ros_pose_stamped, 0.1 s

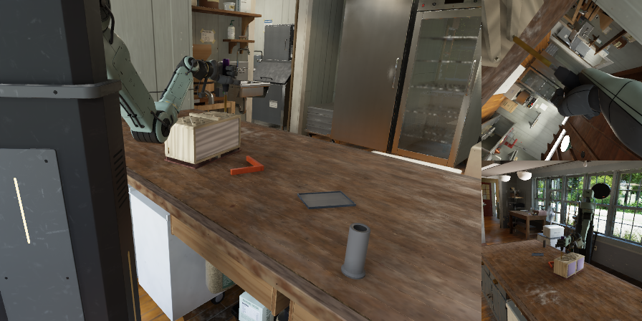R 778 -364 320, 9 -99 -6, 99 9 -6, 0, tips 44 76 123, 27 50 77, 7 48 77, -13 45 71. Base. Camera -622 -312 425, 95 -3 -32, -3 -100 2
pose: {position: {x: 0.7783, y: -0.3638, z: 0.3204}, orientation: {x: 0.475, y: 0.552, z: -0.478, w: 0.492}}
gripper: {position: 0.0000}
thumb: {thumb_x: 0.0441, thumb_y: 0.0762, thumb_z: 0.1234}
index: {index_x: 0.0272, index_y: 0.0500, index_z: 0.0770}
middle: {middle_x: 0.0066, middle_y: 0.0483, middle_z: 0.0772}
ring: {ring_x: -0.0133, ring_y: 0.0452, ring_z: 0.0706}
base: {forward: 0.0000, left: 0.0000, turn_left: 0.000}

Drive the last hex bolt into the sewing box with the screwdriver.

pose: {position: {x: 0.7791, y: -0.3633, z: 0.3155}, orientation: {x: 0.472, y: 0.553, z: -0.480, w: 0.491}}
thumb: {thumb_x: 0.0431, thumb_y: 0.0782, thumb_z: 0.1220}
index: {index_x: 0.0277, index_y: 0.0567, index_z: 0.0705}
middle: {middle_x: 0.0065, middle_y: 0.0503, middle_z: 0.0752}
ring: {ring_x: -0.0135, ring_y: 0.0471, ring_z: 0.0697}
